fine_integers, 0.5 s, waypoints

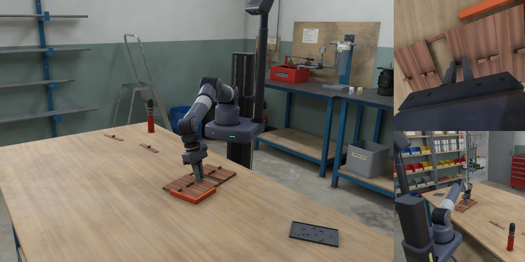R 721 174 29, 0 26 -96, 99 -15 -4, 17. Base. Camera 1920 819 660, -84 -46 -30, -48 88 0
72134,17403,2911,-22274,-19027,-2606,1688,0,0,0

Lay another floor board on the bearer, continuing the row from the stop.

72163,17313,2483,-22288,-19085,-2695,1157,-34,-69,1
